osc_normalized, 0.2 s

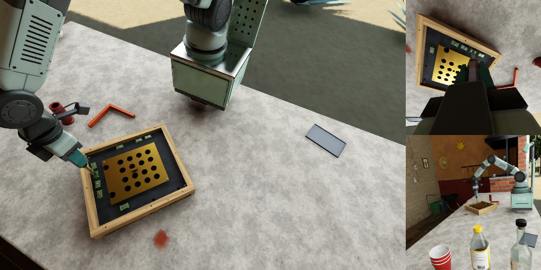R 549 -146 171, 0 0 -100, -3 -100 0, 29. Camera 604 231 644, -51 -19 -84, -44 89 6

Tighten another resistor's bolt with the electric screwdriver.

[0.002, -0.007, 0.065, 0.000, 0.000, 0.000, 1.00]
